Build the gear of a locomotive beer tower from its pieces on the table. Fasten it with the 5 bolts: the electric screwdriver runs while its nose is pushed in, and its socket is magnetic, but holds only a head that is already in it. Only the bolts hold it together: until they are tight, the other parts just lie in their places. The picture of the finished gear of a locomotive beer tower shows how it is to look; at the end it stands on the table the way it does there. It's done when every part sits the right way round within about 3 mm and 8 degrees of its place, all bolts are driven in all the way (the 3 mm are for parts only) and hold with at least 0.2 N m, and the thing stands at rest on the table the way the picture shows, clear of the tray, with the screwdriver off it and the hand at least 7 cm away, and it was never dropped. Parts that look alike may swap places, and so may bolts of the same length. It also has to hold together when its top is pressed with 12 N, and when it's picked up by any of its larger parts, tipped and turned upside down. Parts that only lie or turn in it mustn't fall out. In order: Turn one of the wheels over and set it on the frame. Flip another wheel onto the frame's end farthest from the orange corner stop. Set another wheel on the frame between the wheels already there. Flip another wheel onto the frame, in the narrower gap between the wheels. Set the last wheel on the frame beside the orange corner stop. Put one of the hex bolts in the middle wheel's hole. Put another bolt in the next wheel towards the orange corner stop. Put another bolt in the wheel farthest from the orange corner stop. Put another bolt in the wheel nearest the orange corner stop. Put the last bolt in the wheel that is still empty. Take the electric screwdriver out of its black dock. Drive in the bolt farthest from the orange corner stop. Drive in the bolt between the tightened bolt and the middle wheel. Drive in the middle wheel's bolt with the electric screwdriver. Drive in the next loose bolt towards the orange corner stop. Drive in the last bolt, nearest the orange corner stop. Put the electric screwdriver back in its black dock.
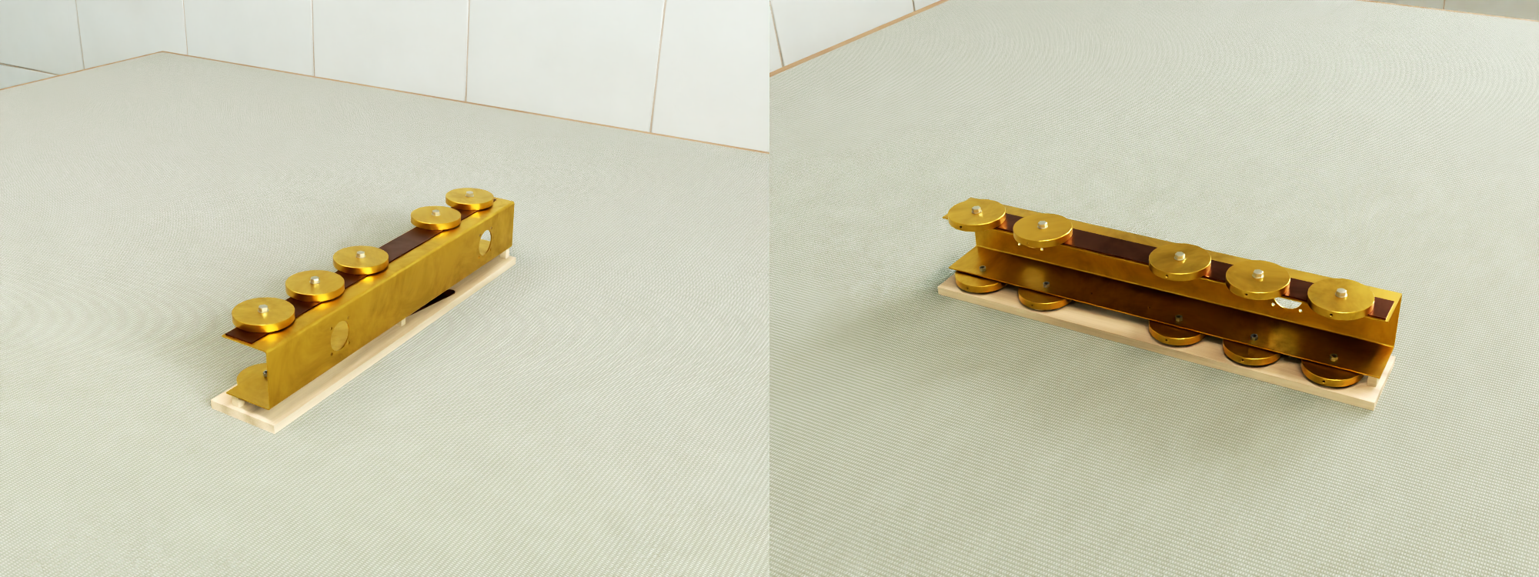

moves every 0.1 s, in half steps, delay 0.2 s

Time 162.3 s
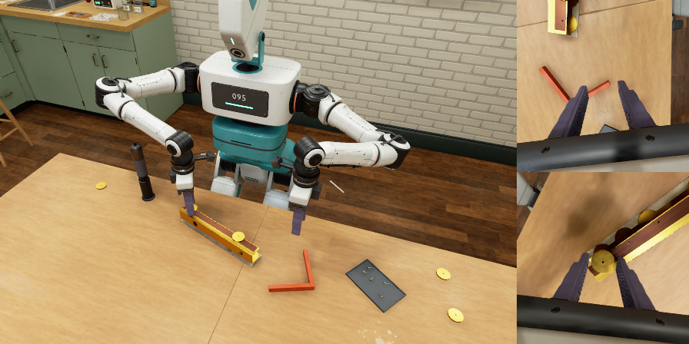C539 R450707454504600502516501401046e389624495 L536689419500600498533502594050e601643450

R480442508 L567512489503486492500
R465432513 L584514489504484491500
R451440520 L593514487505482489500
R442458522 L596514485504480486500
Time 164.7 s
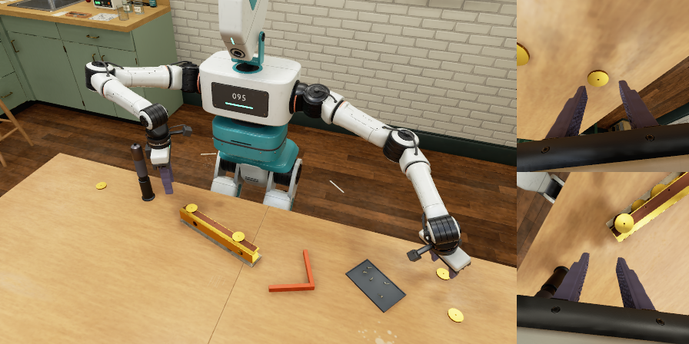C539 R433689460504600502516501401046e378617510 L648716402545587521456501590054e612647461

hold
hold
hold
hold
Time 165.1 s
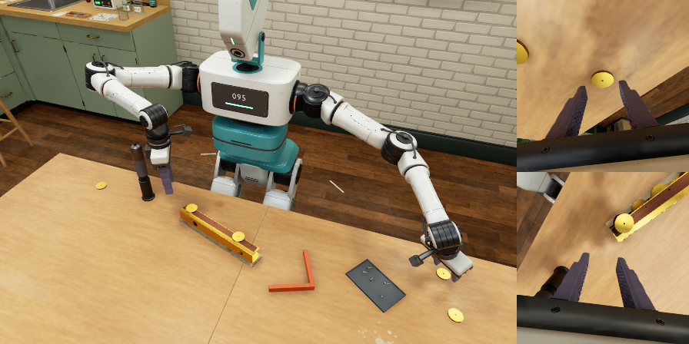C539 R433689460504600502516501401046e378617510 L649717401546586521455502590054e611647461

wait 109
L500500500497496501500
L498498499492488502500
L498498499483476503500
L497498501477466506500
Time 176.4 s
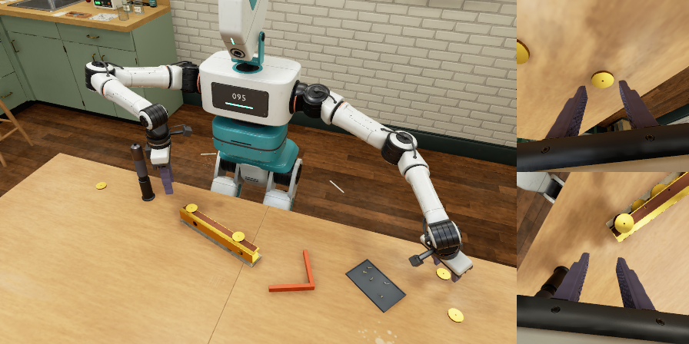C539 R433689460504600502516501401046e378617510 L649717401545587520453504588054e612647461

L499498502473458508500
L498496499473452508500
L498496499473450511500
L497498501475450512500
